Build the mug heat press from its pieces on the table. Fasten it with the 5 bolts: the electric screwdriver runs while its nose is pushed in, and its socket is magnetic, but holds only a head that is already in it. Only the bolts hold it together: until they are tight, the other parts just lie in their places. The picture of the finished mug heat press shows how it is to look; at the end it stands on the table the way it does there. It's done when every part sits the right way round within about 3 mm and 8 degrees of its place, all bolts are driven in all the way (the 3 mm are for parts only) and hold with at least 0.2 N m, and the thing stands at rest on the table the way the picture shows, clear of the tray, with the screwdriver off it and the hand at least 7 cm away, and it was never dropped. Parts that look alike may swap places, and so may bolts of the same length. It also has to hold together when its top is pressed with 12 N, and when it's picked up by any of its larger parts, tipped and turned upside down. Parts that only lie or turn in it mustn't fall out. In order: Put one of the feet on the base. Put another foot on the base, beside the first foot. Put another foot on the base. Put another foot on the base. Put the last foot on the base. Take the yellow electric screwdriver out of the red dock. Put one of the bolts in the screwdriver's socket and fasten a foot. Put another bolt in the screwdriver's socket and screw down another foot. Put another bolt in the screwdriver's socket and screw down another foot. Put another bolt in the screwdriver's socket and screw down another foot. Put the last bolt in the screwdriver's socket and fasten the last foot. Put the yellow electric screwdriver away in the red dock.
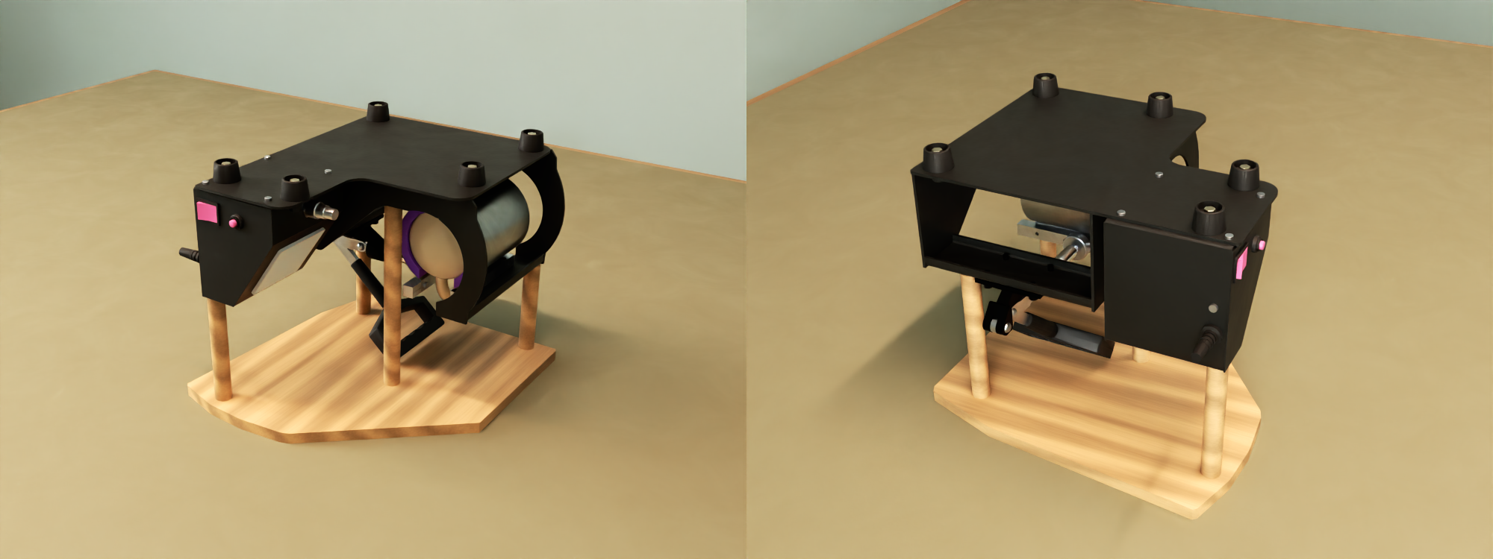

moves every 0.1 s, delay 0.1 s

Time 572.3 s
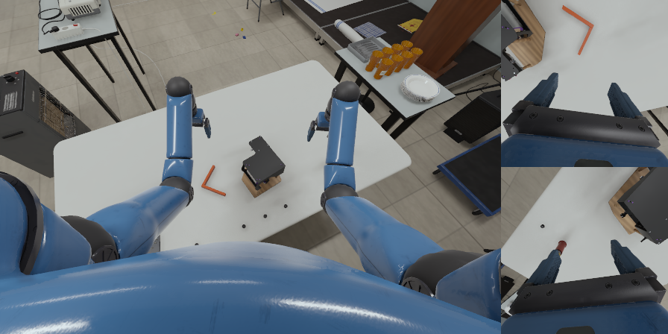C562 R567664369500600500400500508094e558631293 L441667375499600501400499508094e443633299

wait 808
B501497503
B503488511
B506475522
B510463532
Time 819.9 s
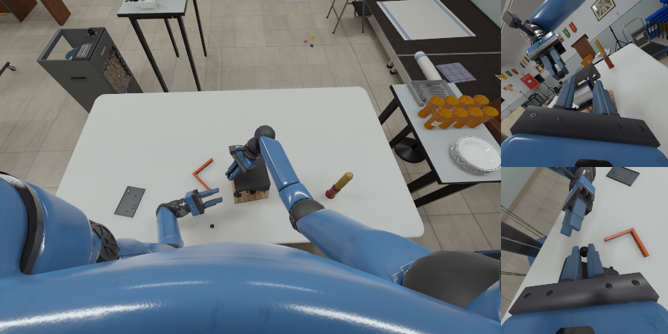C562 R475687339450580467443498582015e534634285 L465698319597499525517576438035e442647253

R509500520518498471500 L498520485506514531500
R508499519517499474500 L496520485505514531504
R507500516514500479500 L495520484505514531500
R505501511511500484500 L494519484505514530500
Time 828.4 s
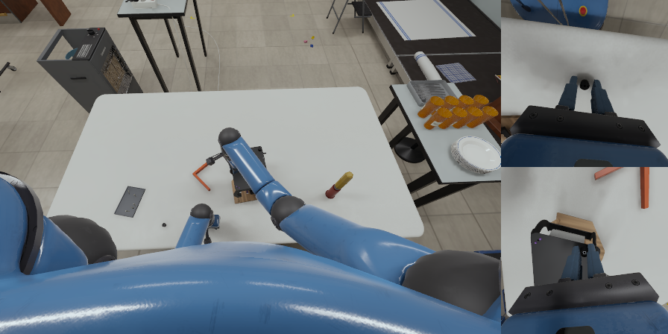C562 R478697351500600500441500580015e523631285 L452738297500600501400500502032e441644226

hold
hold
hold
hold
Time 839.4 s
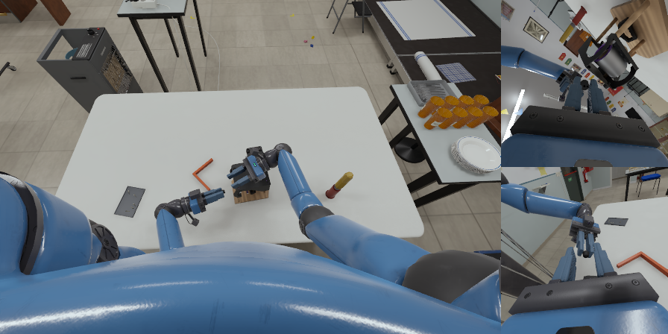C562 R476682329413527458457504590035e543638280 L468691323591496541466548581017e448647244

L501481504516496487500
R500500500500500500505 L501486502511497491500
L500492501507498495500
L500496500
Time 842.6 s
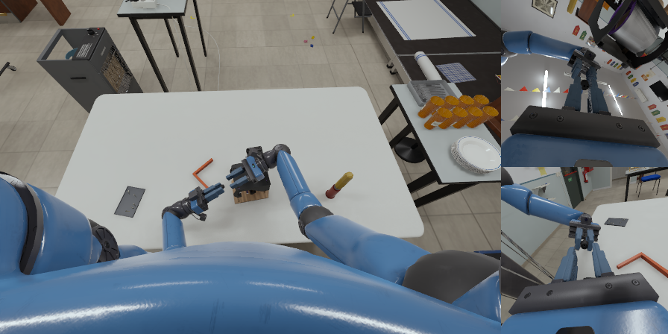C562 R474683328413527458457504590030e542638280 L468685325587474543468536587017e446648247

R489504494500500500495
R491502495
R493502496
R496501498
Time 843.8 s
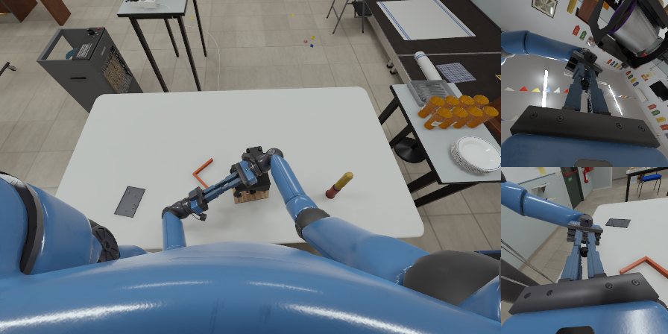C562 R468684325413527458457504590015e541639279 L468685325587474543468536587017e446648247

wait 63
L500500500500500500515
L500500500500500500513
hold
hold
hold
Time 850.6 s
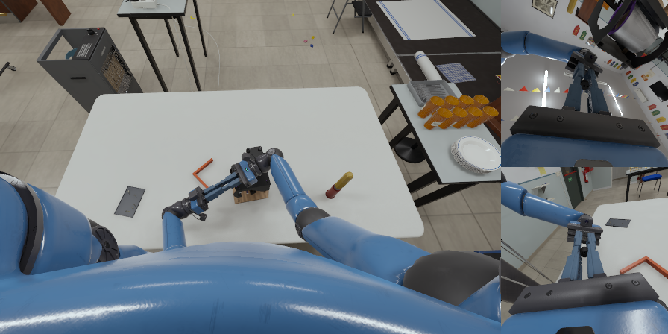C562 R468684325413527458457504590015e541639279 L468685325587474543468536587029e446648247

hold
R501500500 L499500499
R504499501 L497501497
R507499503502499498500 L493504496499500502500
R512500504505497496500 L487508495499501506504
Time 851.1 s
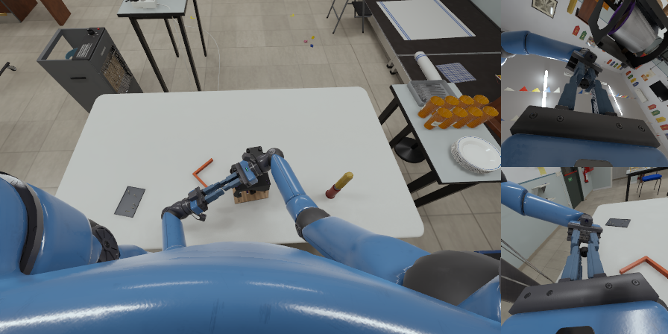C562 R470684325414527458457504590015e541639279 L467685324587475543468536587030e446648247

R517501505509495493500 L481512493498501510500
R522502506512493490500 L475517492496501515500
R525502506515491487500 L471523490494502521500
R527503506518489484500 L467527489492502526500
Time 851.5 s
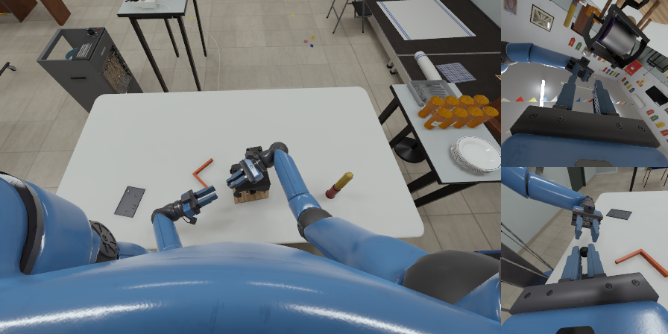C562 R478685328422544456449496586015e543639278 L458692320590493542462534586034e446648248

R528504506519488482500 L464529488490502529500
R529504506519489482500 L463529487490503530500
R529504506519489481500 L462529487489503531504
R530503506519490480500 L460528486489503531500
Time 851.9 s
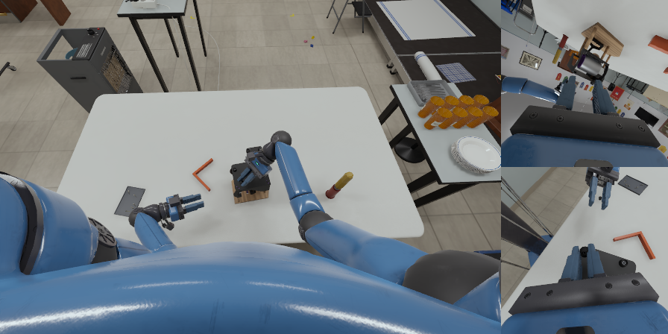C562 R490686331444574462434488574015e543640275 L442704315585537537452528583034e447648248

R531500507519490479500 L460527485489503531506
R532499507518491479500 L459526485488503531500
R532499507518491479500 L457525484488503531500
R529500506516492480500 L456523483489503532500
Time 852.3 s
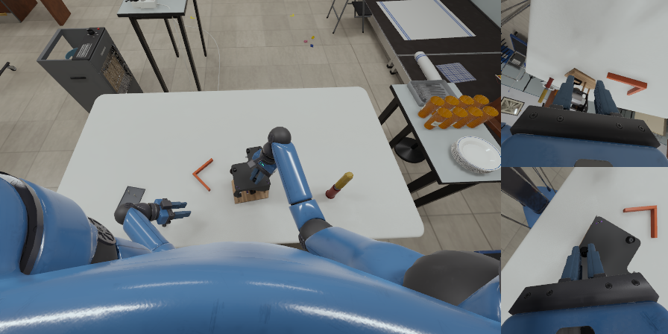C562 R504686334474595481421491561015e543643269 L424716308560577523444519581040e448647247

R524501506513494483500 L456521482490503531500
R518503504510495487500 L458520482490503530500
R512503503507497492500 L462517484491503527500
R506504501504498496500 L469512488493503522500
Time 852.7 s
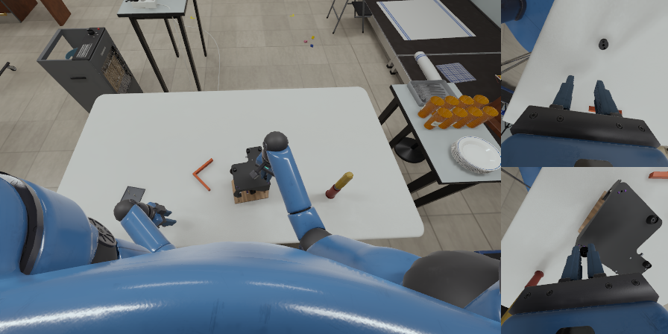C562 R514687337498600498415499552015e543644264 L405725300522597507442507581040e450647244

R502503501502499498500 L477508492495502517500
L485505495497502511500
R500500500 L492503498499502506500
L496501499
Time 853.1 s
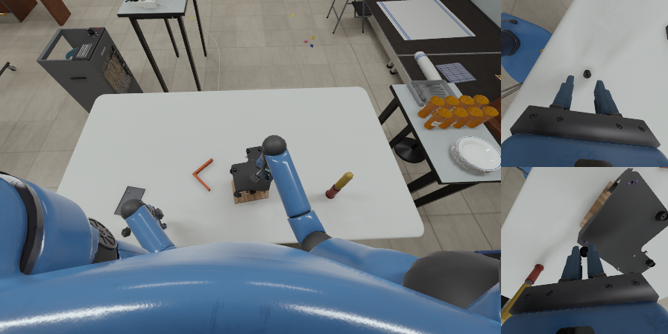C562 R515688337500600500414500552015e543644263 L396728297501600501444500583040e451647243

L499500499500500501500
hold
hold
hold
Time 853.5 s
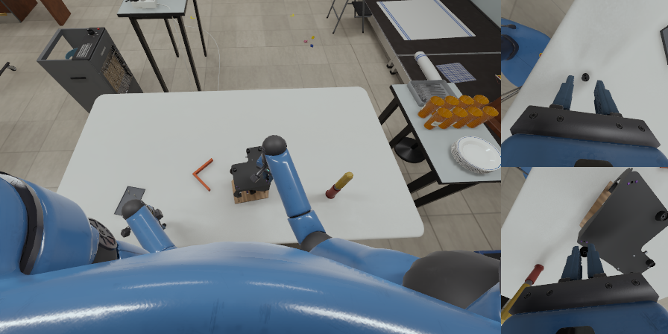C562 R515688337500600500414500552015e543644264 L396728296499600500444499583040e451647243

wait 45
R500501500
R500503499
R500506499
R499510498
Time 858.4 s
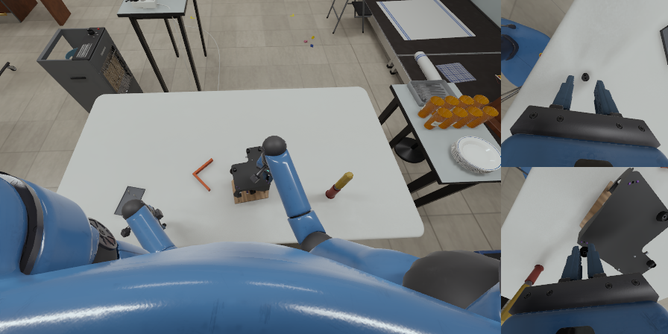C562 R515690337500600500414500552015e544644263 L396728296499600500444499583040e451647243

R499511498 L500501500500500500503
R499511498 L500504501
R499510499 L501508501500500500494
R500508499 L501513502
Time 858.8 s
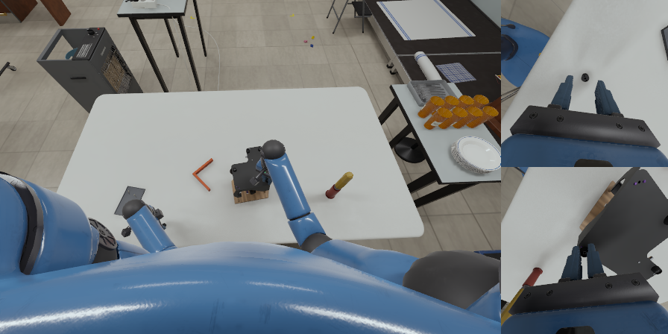C562 R514695336500600500414500552015e544645262 L396730297499600500444499583043e451647244

R500505500 L501515502500500500486
R500503500 L501514501
R500503500 L500512501500500500484
R500503500 L500509500
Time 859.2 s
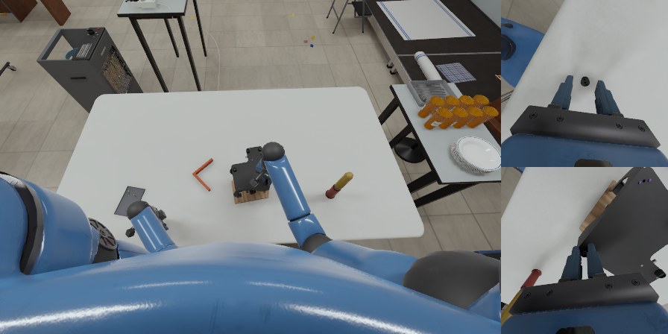C562 R514696336500600500414500552015e544645262 L396736297499600500444499583043e449647245

L501505500
R500501500 L500502500
hold
hold
L500500500500500500473
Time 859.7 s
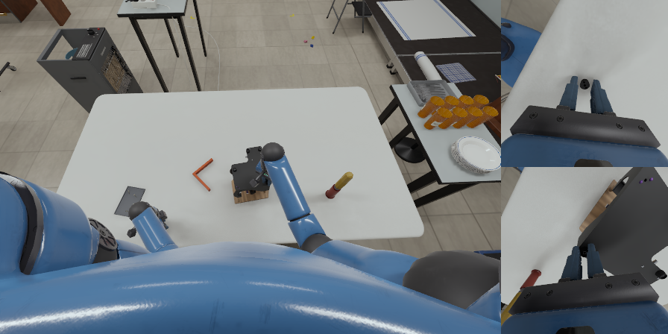C562 R514697336500600500414500552015e544645262 L396738298499600500444499583027e448647246

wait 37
R500501500500500500514
R500501500500500500513
hold
hold
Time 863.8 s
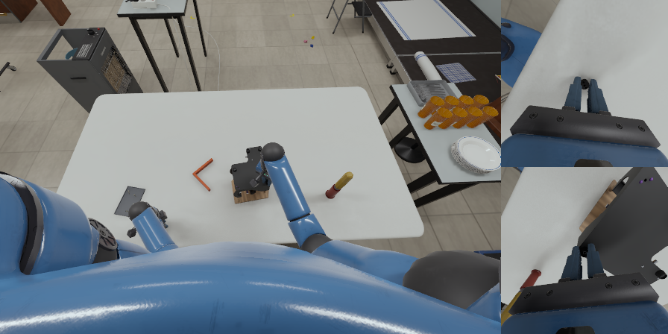C562 R514697336500600500414500552015e544645262 L396738297499600500444499583016e448647246

hold
hold
R500498500 L500498500
R500496499 L500495499
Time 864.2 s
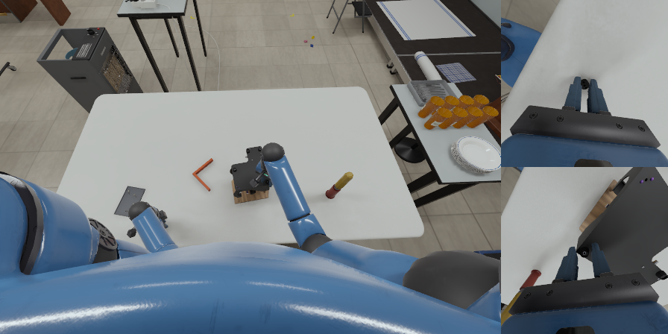C562 R514697336500600500414500552028e544645262 L396738297499600500444499583016e448647246

R497492499499501501500 L502491500500499499500
R493488498497501504500 L506487502501498496500
R487485497494502507500 L512484503501497492500
R480484495491503511500 L518482505502496487500
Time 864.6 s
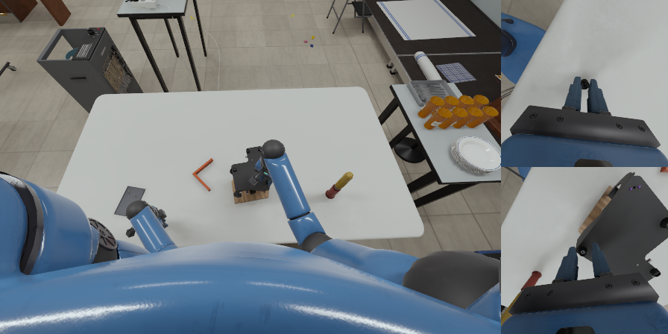C562 R511692335495600496415498553028e543644264 L399732298505600502442502581016e449647245

R473485492487504515500 L525482507503494481500
R466488490484505519500 L531482510504493476500
R462491489482506522504 L536481512505492473500
R462493488481506523500 L538480511506492471500
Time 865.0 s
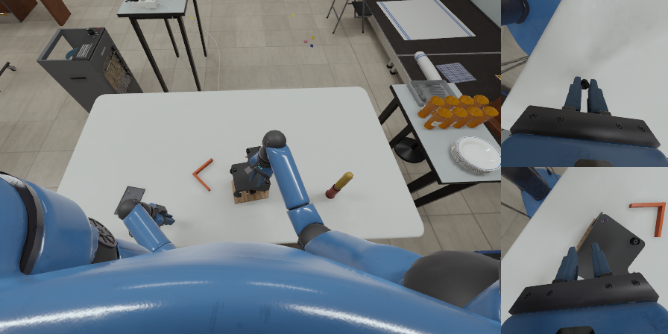C562 R497687331468591475421489561028e542642270 L412724302537592510437517576016e448647246

R462494489481507523500 L538479511506492469500
R463496489481507522500 L537477511505492469500
R465496490482507521497 L536475511506493470500
R468496490482508520500 L537475510506493469500
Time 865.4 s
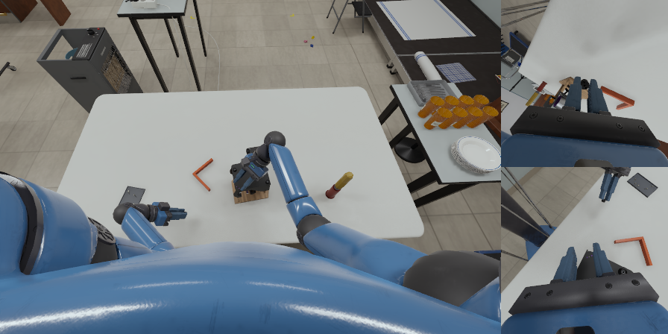C562 R481685326438566457432484572032e541640275 L428715307571566524441538571016e446648248

R472496491484508517500 L536475510506493469500
R477497493487506514500 L534475510505493469500
R483498495490505511500 L533474509505493469500
R489498497493504507500 L531473509505492469500
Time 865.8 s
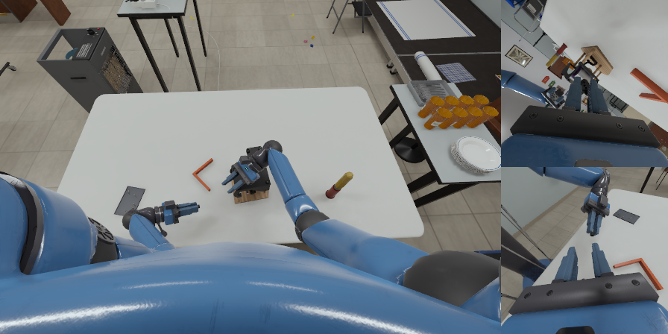C562 R471684323423541452443487581029e540639277 L444704312590526536456556570016e445648249

R493499499496502504500 L530472509505492469500
R497499499 L529472508504493470500
L526475507503494472500
L521479505503495476500
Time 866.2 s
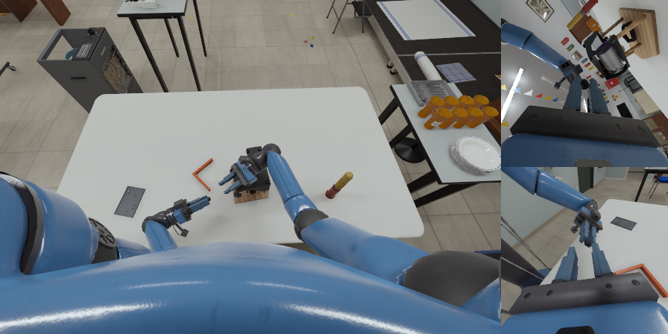C562 R469683322420537452445488582029e540639278 L456692316587483546476567570016e446648248

L515485504502496481500
L511491502501498487500
L506495501501499493500
L502498500
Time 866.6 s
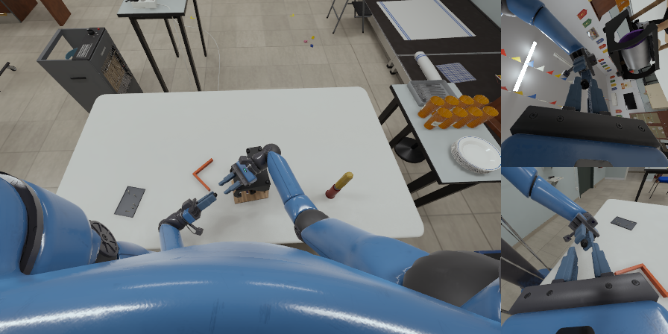C562 R469683322420537452445488582029e540639278 L461687317580465548487569572016e446648248

R500500500
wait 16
R499501499
R496502497500500500503
R493503494
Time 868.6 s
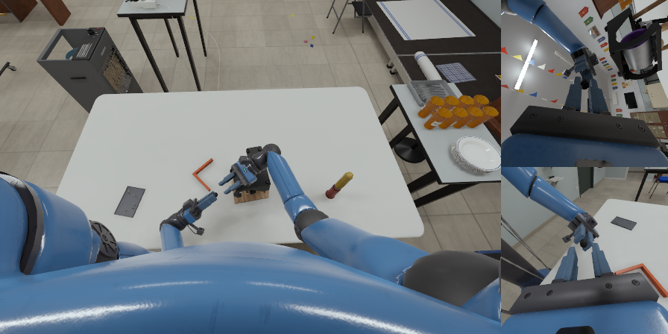C562 R469684322420537452445488582029e540639277 L462687317580464548487569572016e446648248

R491504492500500500497
R490505492
R491505493500500500493
R492504495
